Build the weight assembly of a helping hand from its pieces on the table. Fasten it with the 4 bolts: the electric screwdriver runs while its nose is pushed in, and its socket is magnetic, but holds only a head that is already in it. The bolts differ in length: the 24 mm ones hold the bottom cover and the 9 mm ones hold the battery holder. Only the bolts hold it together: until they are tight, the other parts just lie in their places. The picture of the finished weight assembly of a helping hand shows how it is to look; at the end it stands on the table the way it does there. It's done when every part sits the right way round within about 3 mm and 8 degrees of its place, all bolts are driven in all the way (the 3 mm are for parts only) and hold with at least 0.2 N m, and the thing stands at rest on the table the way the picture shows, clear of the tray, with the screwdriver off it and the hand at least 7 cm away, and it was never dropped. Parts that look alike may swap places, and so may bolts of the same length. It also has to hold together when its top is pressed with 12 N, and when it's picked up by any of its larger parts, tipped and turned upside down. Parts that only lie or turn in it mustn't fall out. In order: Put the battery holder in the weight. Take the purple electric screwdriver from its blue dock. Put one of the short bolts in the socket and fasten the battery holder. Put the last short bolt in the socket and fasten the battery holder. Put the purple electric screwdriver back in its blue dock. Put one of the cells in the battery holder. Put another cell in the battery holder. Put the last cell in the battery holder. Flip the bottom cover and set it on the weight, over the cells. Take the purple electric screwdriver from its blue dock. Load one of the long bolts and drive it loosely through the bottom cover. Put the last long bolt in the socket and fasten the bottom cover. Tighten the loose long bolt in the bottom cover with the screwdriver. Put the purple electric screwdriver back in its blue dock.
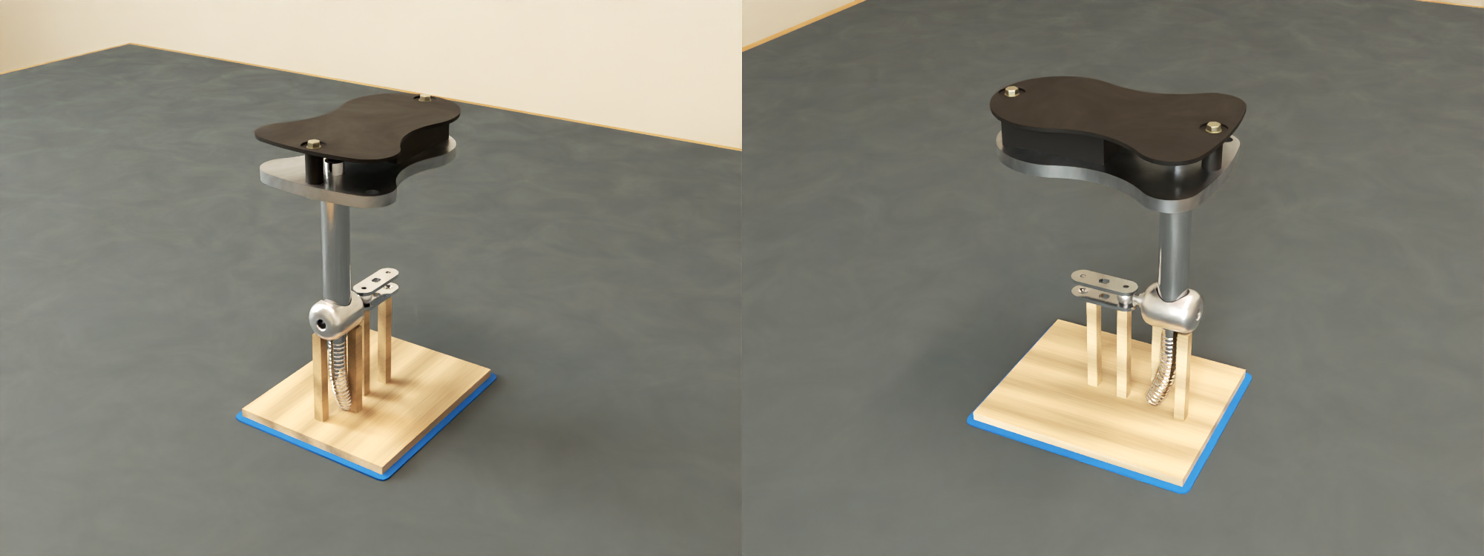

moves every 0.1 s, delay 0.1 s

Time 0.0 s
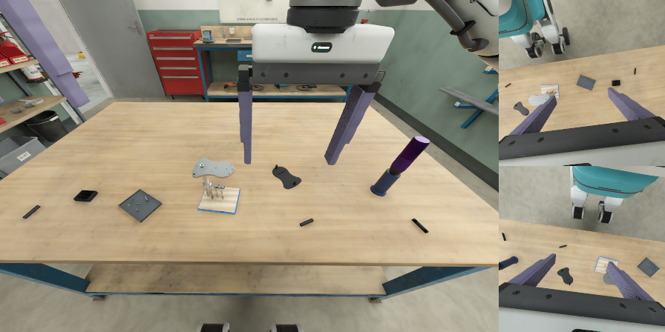C544 R519547302500600500400500503128e586514292 L420528314499600500400499501128e393481246 E500544

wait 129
R500499500 L500499500
R500495500 L500495500e500495500
R500488500e500488500 L500488500e500488500
R500481500e500481500 L500481500e500481500
R500476500e500475500 L500476500e499475500
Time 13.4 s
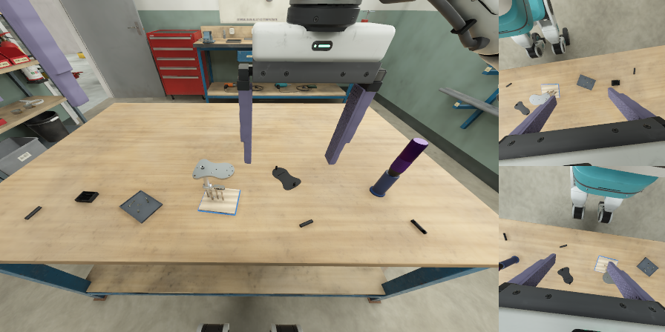C544 R519547302500600500400500503128e586513292 L420527314499600500400499501128e393481246 E500544

R500472500e500471500 L500472500e499471500
R500470500e500469501 L500470500e498467500
R500469500e501468502 L500469500e497465500
R500470500e501469503 L500470500e495464501
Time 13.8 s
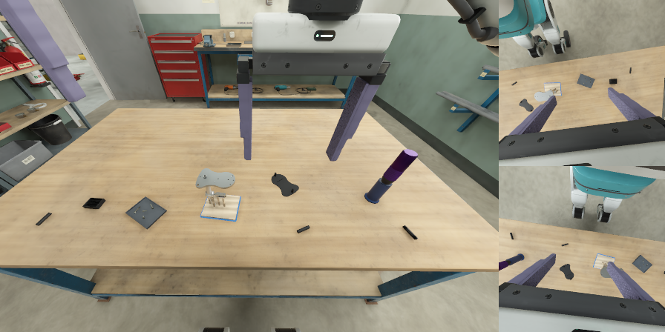C544 R519544303500600500400500503128e586511292 L420525314499600500400499501128e394480246 E500544

R500473500e501471504 L500473500e493465501
R500478500e502476505 L500478500e491468501
R500484500e502482506 L500484500e490474502
R500492500e502490505 L500492501e490482502
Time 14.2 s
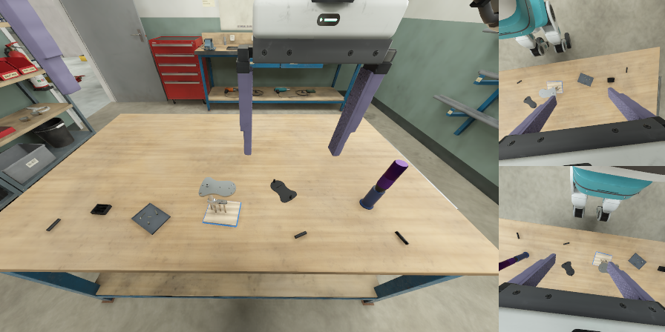C544 R519542303500600500400500503128e586509291 L420523314499600500400499501128e395479246 E500544

L500498501
hold
hold
hold
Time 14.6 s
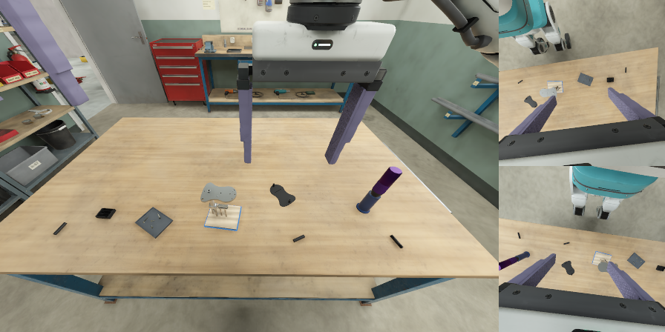C544 R519546302500600500400500503128e586513292 L420527314499600500400499501128e394480246 E500544

hold
hold
hold
R499500500 L499500499 B500500504
R496500501500499500500 L496500497500499500500 B500500511
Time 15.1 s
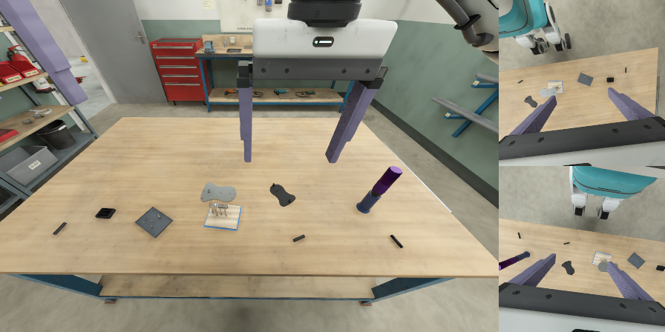C544 R519546302500600500400500503128e586513292 L420527314499600500400499501128e394480246 E500544

R493500501500498500500 L492500494500498500500 B500500518
R491500501500497500500 L490500492500497500500 B500500524
R491500501500497500500 L490500491500497500500 B500500531
R491499501500497500500 L490499491500497500500 B500500537
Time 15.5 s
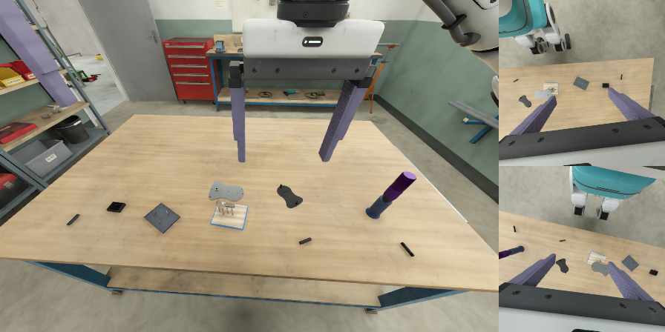C544 R516546303500600500400500499128e585513292 L416527311499600500400499498128e392481245 E500544

R490499501500497500500 L490499491500497500500 B500500542
R491500501500497500500 L491500492500498500500 B500500548
R492500501500498500500 L491500492500498500500 B500500554
R492500501500498500500 L492500492500497500500 B500500559
